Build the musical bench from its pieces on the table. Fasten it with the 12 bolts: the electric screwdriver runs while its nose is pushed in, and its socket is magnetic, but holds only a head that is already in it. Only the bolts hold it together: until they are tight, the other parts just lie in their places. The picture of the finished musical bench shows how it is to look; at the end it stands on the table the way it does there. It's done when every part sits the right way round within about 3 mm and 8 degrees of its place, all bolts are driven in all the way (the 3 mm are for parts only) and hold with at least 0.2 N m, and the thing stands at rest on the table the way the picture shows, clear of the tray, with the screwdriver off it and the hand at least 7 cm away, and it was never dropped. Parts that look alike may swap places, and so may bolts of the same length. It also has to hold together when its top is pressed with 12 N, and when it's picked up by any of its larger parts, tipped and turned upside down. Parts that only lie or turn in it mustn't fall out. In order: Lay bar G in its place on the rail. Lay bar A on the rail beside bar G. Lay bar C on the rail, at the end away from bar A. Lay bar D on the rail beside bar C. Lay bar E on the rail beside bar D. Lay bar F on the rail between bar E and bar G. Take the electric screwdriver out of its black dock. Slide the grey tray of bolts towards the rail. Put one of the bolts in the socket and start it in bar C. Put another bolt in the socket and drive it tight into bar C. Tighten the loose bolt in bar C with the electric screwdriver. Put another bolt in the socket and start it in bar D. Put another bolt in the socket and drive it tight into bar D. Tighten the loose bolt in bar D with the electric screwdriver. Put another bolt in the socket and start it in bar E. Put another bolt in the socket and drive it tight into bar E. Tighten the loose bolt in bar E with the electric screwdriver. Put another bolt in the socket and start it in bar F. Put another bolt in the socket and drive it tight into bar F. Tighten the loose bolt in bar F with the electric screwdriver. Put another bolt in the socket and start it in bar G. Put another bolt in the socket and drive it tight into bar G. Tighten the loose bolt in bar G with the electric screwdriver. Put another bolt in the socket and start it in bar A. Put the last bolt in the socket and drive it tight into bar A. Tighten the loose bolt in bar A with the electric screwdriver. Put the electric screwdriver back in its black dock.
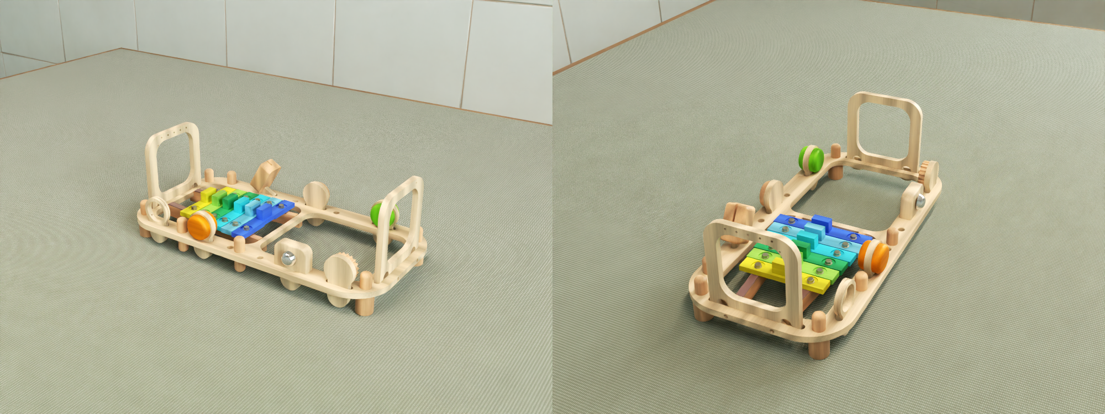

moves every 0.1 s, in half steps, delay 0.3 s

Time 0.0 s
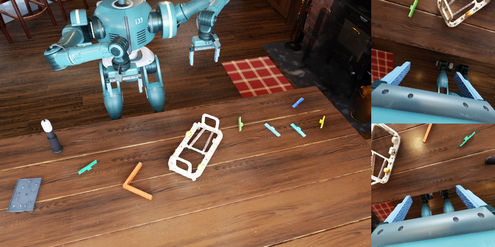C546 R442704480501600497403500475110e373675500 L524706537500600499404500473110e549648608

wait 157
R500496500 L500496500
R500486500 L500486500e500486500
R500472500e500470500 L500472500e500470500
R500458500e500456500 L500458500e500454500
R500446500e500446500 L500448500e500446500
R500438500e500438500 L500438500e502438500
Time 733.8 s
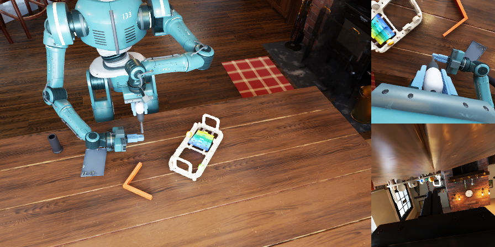C546 R456757464594522527473499596002e353729503 L456719463500600499404499473034e519673503

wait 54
L500504502
L501514506
L500520508
L500518508
L501512506
L501508504
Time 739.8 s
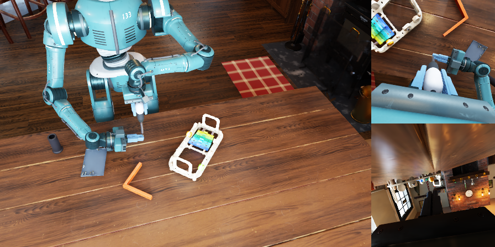C546 R456757464594522527473499596002e353729503 L456720463500600499404499474034e519674504

L500504502
hold
hold
hold
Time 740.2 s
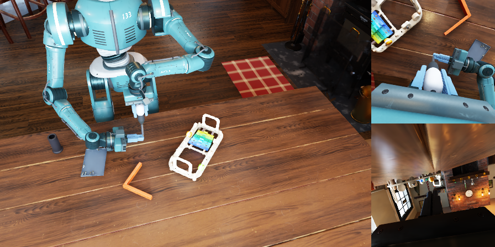C546 R456757464594522527473499596002e353729503 L456723464500600499404499474034e520676505

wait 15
L500500500
hold
L500500498
L500500498
L498502500
L500502500
L500502500
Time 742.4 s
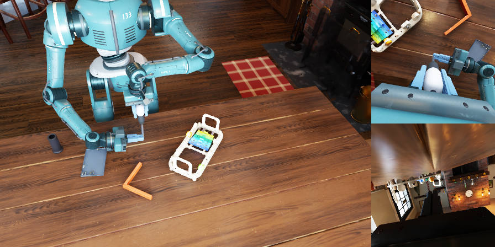C546 R456757464594522527473499596002e353729503 L456724464500600499404499474034e520676505

L500502500
L500498500
hold
hold
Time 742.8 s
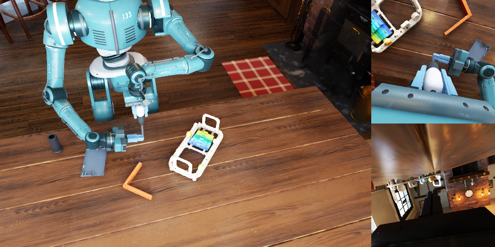C546 R456758464594522527473499596002e353729503 L456724464500600499404500474034e520676505

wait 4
L500500500
hold
L502500500
hold
hold
L498500502
hold
L496500501
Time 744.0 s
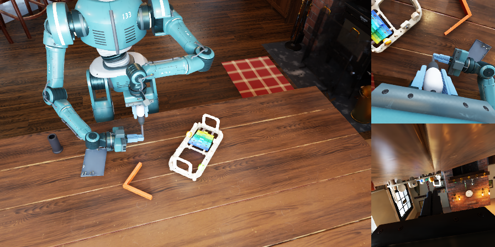C546 R456758464594522527473499596002e353729503 L457724464499600499404499474034e520677505

L498500498
L497498496
L499498496
L502498498
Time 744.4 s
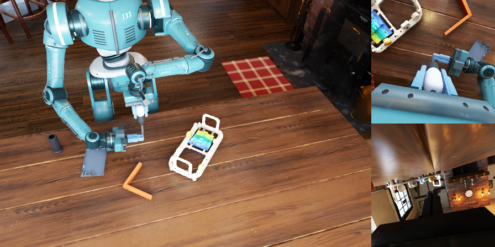C546 R456758464594522527473499596002e353729503 L456724464500600499404500474034e520677505

L502500500
L502500502
L500500502
hold
